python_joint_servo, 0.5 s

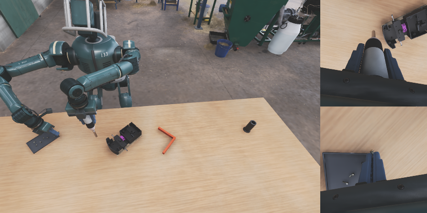R joints 94 58 -106 98 -73 69 -116, 456 -251 41, -6 30 -95, 51 83 23, 2. L joints 112 1 -99 49 -68 98 -132, 550 5 257, 0 0 -100, 1 100 0, 37. Torso joints 286. Base. Camera 1007 234 863, -64 15 -75, 15 99 6
right.servo_j([1.636, 1.019, -1.853, 1.707, -1.274, 1.205, -2.024])
right.gripper.move(0.002)
left.servo_j([1.954, 0.010, -1.721, 0.851, -1.187, 1.718, -2.307])
left.gripper.move(0.037)
torso.move(0.286)
base.move(0.000, 0.000, 0.000)

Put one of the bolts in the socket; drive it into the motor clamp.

right.servo_j([1.525, 0.906, -1.763, 1.540, -1.001, 1.124, -1.950])
right.gripper.move(0.000)
left.servo_j([1.950, 0.015, -1.723, 0.863, -1.189, 1.711, -2.302])
left.gripper.move(0.001)
torso.move(0.291)
